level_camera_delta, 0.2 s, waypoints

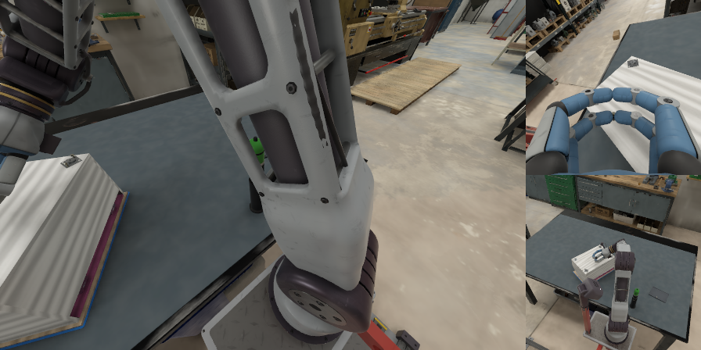R -411 204 135, -28 50 -82, -85 27 45, 0, tips 18 -7 130, 18 6 130, -18 9 131, -18 -9 131. Base. Camera 433, 0 72 70, 100 0 0

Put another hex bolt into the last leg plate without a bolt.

R467490462492483512500t500501500i500499499m500496498r500504498 B500500500
